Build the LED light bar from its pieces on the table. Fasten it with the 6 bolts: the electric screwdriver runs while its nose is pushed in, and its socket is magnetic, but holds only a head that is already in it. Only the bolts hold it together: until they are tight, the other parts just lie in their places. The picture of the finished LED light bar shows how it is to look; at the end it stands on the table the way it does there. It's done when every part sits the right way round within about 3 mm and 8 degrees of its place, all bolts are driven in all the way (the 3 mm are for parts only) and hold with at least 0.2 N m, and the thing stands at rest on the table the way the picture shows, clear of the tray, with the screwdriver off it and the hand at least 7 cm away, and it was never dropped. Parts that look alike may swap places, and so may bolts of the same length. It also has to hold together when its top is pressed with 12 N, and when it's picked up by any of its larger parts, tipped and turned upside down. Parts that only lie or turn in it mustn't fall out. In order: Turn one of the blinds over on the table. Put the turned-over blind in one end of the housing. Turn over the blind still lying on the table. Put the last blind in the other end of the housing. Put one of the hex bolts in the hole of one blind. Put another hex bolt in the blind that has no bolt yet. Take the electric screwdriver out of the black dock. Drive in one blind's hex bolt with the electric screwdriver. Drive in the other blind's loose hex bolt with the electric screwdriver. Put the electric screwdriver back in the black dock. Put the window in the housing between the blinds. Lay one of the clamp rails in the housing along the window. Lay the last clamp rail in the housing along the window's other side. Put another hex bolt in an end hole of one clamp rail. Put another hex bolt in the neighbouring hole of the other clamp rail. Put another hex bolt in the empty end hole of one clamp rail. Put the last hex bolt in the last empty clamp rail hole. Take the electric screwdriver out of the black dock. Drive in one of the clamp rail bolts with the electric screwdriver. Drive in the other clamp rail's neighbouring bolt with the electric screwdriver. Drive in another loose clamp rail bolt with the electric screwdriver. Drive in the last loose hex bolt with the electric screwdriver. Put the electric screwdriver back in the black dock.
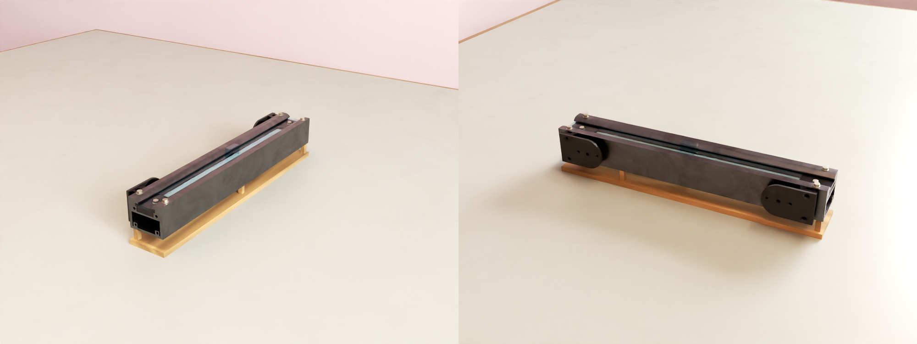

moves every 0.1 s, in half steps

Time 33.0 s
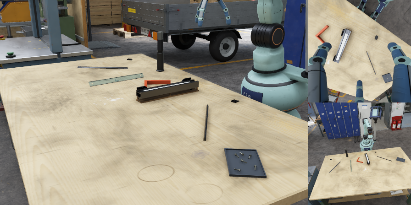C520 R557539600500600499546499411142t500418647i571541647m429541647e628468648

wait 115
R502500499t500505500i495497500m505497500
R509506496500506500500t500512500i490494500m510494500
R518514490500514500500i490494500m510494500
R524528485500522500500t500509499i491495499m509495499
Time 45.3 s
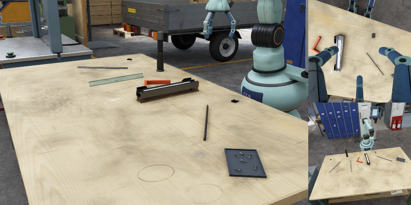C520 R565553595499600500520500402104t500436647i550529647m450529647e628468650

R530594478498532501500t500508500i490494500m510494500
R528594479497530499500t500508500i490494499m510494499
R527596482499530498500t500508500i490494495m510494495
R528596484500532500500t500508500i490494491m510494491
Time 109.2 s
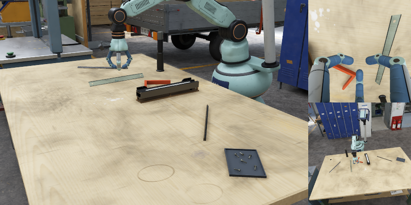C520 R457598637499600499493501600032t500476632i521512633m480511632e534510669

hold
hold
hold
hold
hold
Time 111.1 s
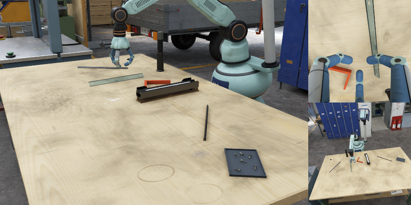C520 R458598651499600499519501598036t500474633i523513633m478513633e536504677

R500502600502534499500
R502504606502534499500
R505506607500534500500
R505506607500534500500
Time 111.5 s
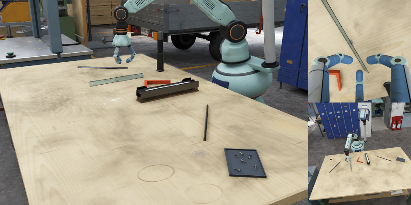C520 R458599677499600499546501589036t500474633i523513633m478513633e537500686

R504506605502532499500
R501510604502532499500
R501512604502534499500
R502510601500532500500
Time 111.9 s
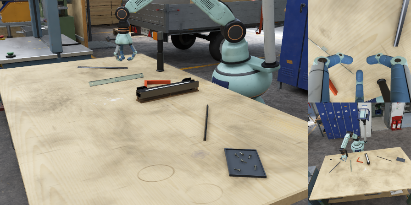C520 R458601700499600499567501574036t500474633i523513633m478513633e536499696

R501506598500532500500
R499504598502534499500
R498504601502534499500
R501508604503534501500
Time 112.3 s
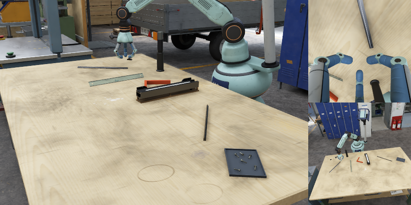C520 R458602722499600499584501555036t500474633i523513633m478513633e534501705

R505512602503532501500
R503514603500534500500
R501516604500534500500
R501518602502532499500
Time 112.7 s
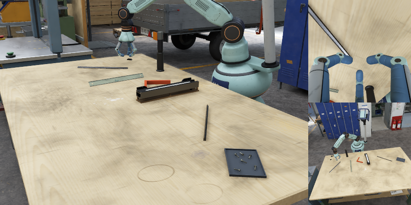C520 R459605745499600499595501532036t500474633i523513633m478513633e532505716

R501518604502532499500
R502516601501534502500
R503516599501534502500
R505516592502534499500
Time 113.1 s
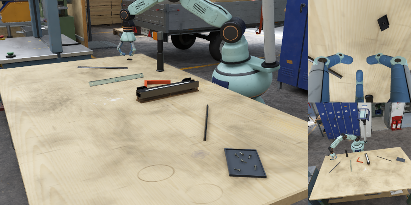C520 R459609767499600500600501507036t500474633i523513633m478513633e530514728

R503516584502534499500
R501514567501532502500
R501512554501532502500
R501510537502526499500
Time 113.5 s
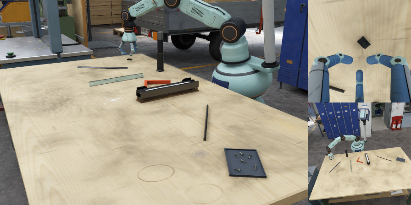C520 R460612782499600500598501482036t500474633i523513633m478513633e529522737

R500510526502520499500
R499506513
R500502504501504502500
hold
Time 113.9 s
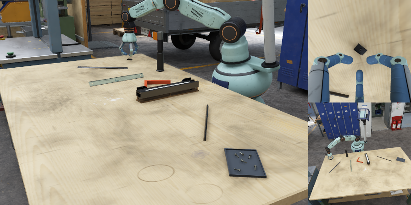C520 R459613786499600500596501472036t500474633i523513633m478513633e529524740

R500500500500500500500
hold
hold
hold
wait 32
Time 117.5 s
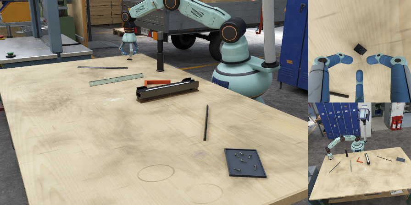C520 R459613786499600500596501472036t500474633i523513633m478513633e529525740

R498498501500490500500
R496498502500478500500
R495500504500462500500
R494500507500446500500
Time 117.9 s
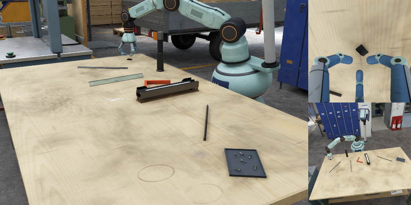C520 R459613787499600500600501494036t500474633i523513633m478513633e529526740

R493500509500440500500
R493502509500438500500
R493504509500440500500
R493504509500440500500
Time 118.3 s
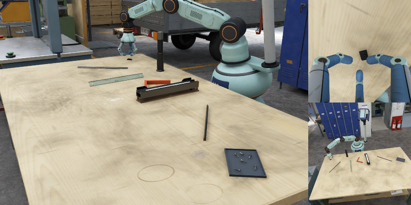C520 R457613789499600500592501539036t500474633i523513633m478513633e528529742

R492504512500438500500
R490504513500440500500
R490504513500440500500
R490506513500440500500
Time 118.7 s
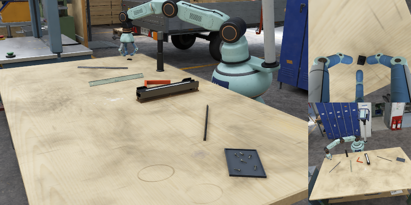C520 R455614791499600500565500576036t500474633i523513633m478513633e527535744

R490506511500440500500
R493508509500438500500
R494510507500438500500
R494508507500440500500
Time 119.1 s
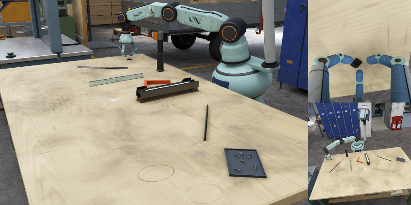C520 R453616793499600501524500597036t500474633i523513633m478513633e526541746

R493510505500444500500
R495508504500450500500
R499512503500466500500
R499512503498486501500
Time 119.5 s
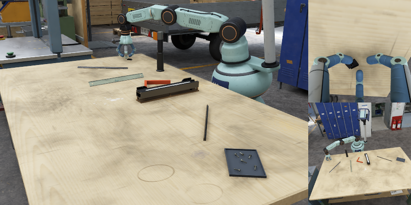C520 R452618794499600500493499600036t500474633i523513633m478513633e526546747

R498510501498496501500
hold
hold
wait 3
R500506500
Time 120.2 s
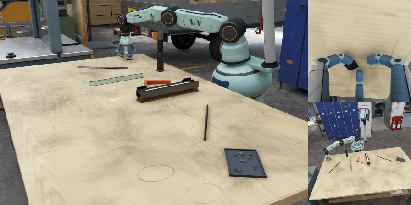C520 R452619794499600500492500600036t500474633i523513633m478513633e526547748

R500510500
R500510500
R502508499
R502506499
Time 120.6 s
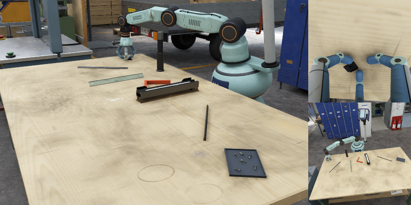C520 R452621794499600500492500600036t500474633i523513633m478513633e526548747

R500504500
R500506500
R500506500
R500500500
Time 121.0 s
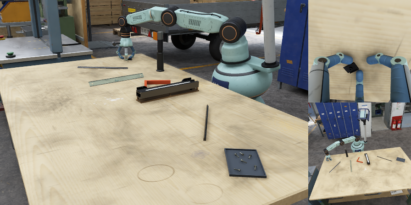C520 R452622794499600500492500600036t500474633i523513633m478513632e526548747

hold
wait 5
R500498500t500500499
R500496500
hold
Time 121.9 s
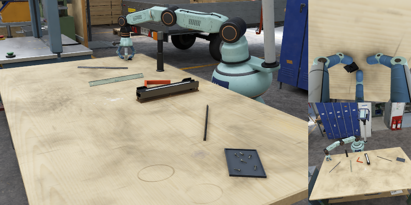C520 R452621794499600500492500600036t500474632i523513633m478513633e526547747

hold
Rt500500501
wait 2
Rt500505500i496497500m504498500
hold
Rt500505500i496497500m504498500
Rt500503500i495498500m504498500
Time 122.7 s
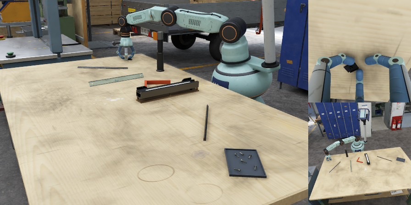C520 R452621794499600500492500600028t500479633i519511633m481511633e526547747

Rt500503500i496498500m504498500
Rt500503500m503498500
Rt500500499i499499499m502498499
Rt500501498i498499498m503497497
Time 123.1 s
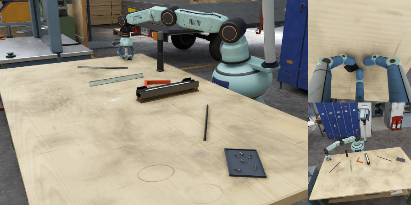C520 R452621794499600500492500600023t500480633i516509633m483510633e526547747

hold
Rt500504499i497498499m504497498
Rt500504498
hold
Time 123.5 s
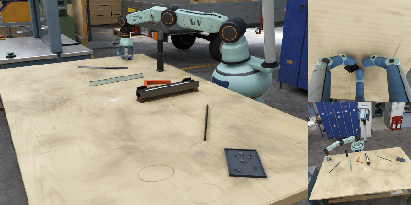C520 R452621794499600500492500600021t500480633i513508631m484511633e526547747

Rm503495498
hold
R501498502t500503499
R501496502
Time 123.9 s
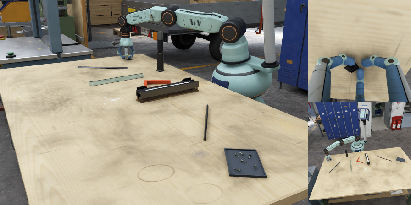C520 R453621794499600500492500600019t500480633i512507631m485511633e526547747

R500492500
R499490498
R500488500m502495497
R500490500
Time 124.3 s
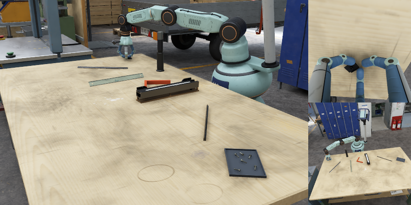C520 R452619794499600500492500600019t500480633i512507631m485511633e526546747

R500494500
R500498500
hold
R500500500m502495498
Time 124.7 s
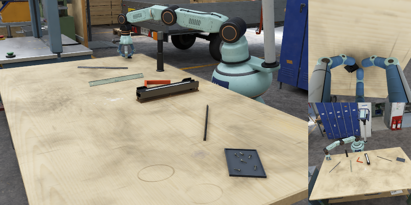C520 R452618794499600500492500600020t500480633i512507631m484510633e526546747

hold
hold
R500500500501498502500
R503496501494492507500
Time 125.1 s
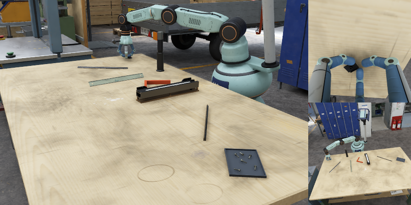C520 R452618794498600500490500600020t500480633i512507631m484510633e526545747

R503490501487482516500
R503490503481472528500
R505488502476466536500
R504486500474464542500
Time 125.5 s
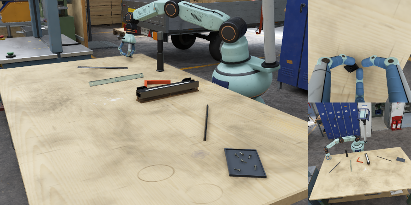C520 R453616794479596483468510594020t500480633i512507631m484510633e531535750

R504486498477462543500
R506486499480464545500
R506484499482466549500t500503498
R506482499483468551500
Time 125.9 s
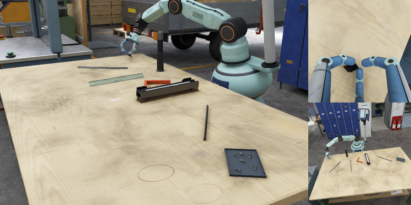C520 R453612793455581462442506581019t500480633i512507631m483509633e537531757

R508486499485468552500
R507488497489472555500
R507492495489474555500
R509494496491476556500t500503498
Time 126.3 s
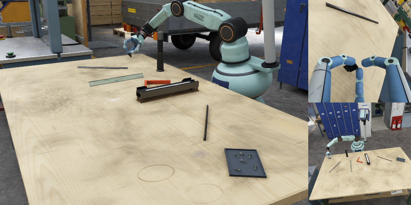C520 R454608792438555445427485567019t500480633i512507631m483509633e541536763

R511498495492480558500
R508500494493484560500
R506506493496488556500
R506508493496492547500
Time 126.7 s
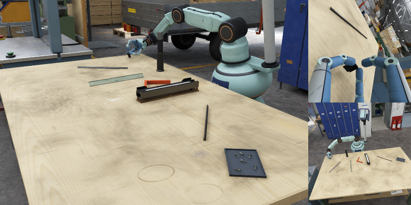C520 R456608790427525436433457560019t500481632i512507631m483509633e543546769

R505510496496494532500m504496498
R503514497498496516500
R502516499t500501501i503502502m500502501
R501514502
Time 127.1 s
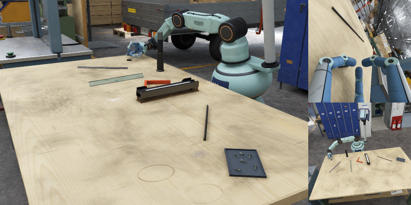C520 R456610790427516434436451559016t500483632i513507632m486507632e543553770

R500496500
hold
R499494498
hold
hold
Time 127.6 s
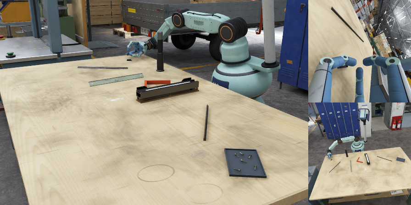C520 R456609790427516434436451559018t500483632i515508633m485508632e543553770

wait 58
R500496500
R501486502
R503478501t500491500i508505500m492505500
R501476502501500497500
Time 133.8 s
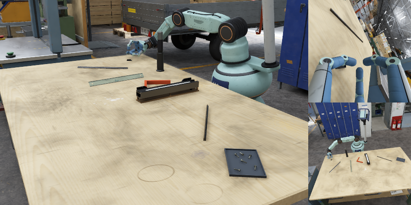C520 R456607790426516434436451559021t500482632i516509633m484509632e544550770

R501480502503502488500i506504500
R500490500506504469500
R501498497508506453500
R503504497509510446500
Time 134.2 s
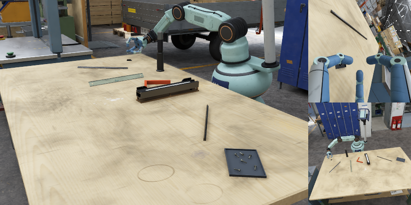C520 R457605790430534437429463560036t500474632i522513633m478513632e543540767

R504504498511514445500
R503504497513518444500
R503508497515520444500
R505510496517522445500
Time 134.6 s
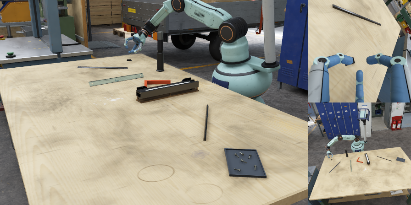C520 R458607790443565450427488567036t500474632i522513633m477513632e541528760

R504512494518524446500
R502512495519526448500
R502512495520528450500
R502508495523530453500
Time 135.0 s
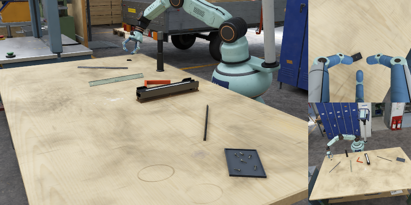C520 R459611789465589470440504580036t500474632i522513633m477513632e537522751

R500506496526530454500
R500506496529532455500
R500508496526530460500
R500506496522524471500
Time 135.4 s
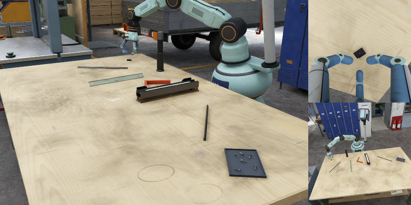C520 R460612789491599493461503592036t500474632i522513633m477513632e532523743

R501506497516516482500
hold
hold
R499500498499500498500
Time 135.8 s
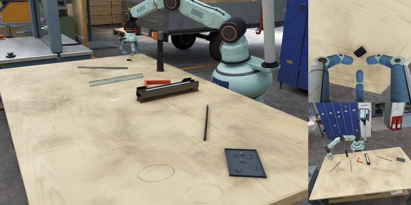C520 R461613789498600500468499595036t500474632i522513633m477513632e530525741

hold
hold
R500500500
hold
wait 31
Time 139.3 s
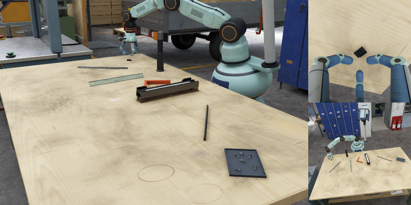C520 R461613789499600500468500595036t500474632i522513633m477513632e529525741

R493502499500496500500
R484504494500492500500
R475508491500486500500
R470512491500482500500
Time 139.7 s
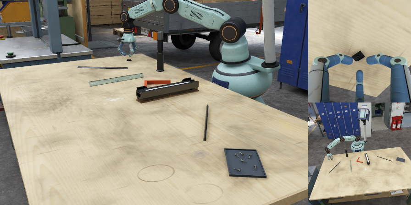C520 R456614787499600500461500592036t500474632i522513633m477513632e528529741

R471516493500482500500
R477518492500484500500
R485520496500490500500
R495520498
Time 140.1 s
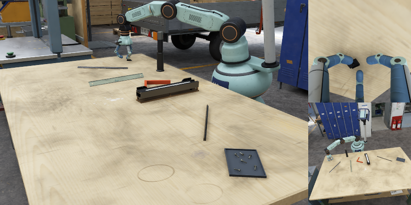C520 R452618786500600500452500588036t500474632i522513633m477513632e525537742

R500514500501498502500
R500504500
hold
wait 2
R500502500
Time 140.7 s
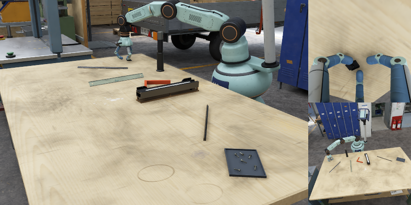C520 R452619786499600500452499587036t500474632i522513633m477513632e525537742

R498506501
R499512503
R499510503
R501508502
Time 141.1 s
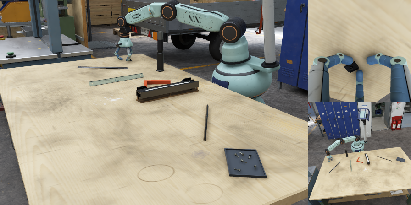C520 R452621787499600500452499587036t500474632i522513633m477513632e525539742

R501506502
R500506500
R500504500
R500500500
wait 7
